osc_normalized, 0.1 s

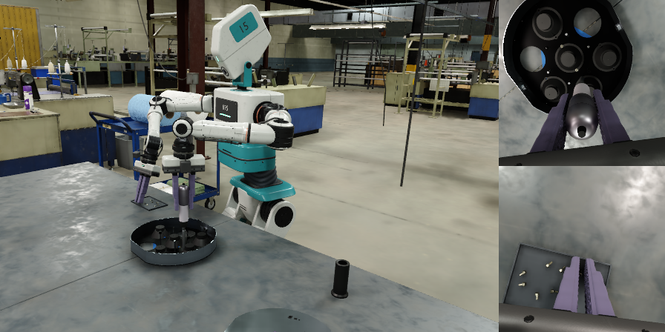R 493 -144 778, 32 13 -94, 36 -93 0, 9. L 484 369 929, 1 1 -100, -98 20 -1, 36. Base. Camera 931 1531 1409, -49 -83 -27, -86 50 3

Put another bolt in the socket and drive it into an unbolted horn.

[0.000, 0.000, 0.000, 0.000, 0.000, 0.000, 0.85, 0.000, 0.000, -0.006, 0.000, 0.000, 0.000, 0.99, 0.000, 0.000, 0.000]
